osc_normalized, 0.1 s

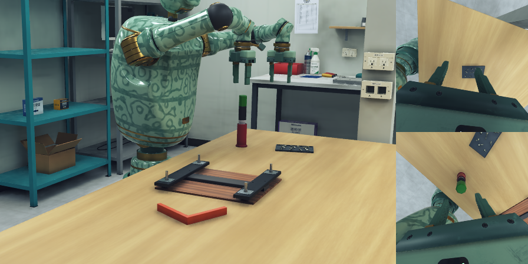R 344 109 266, 0 -1 -100, 87 -50 1, 60. L 439 313 258, 0 -1 -100, 100 4 0, 62. Base. Camera 1147 -1950 502, -42 88 -20, 90 44 2

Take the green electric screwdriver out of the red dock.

[0.000, 0.000, 0.000, 0.000, 0.000, 0.000, -0.10, 0.000, 0.000, 0.000, 0.000, 0.000, 0.000, -0.13, 0.002, 0.036, 0.000]
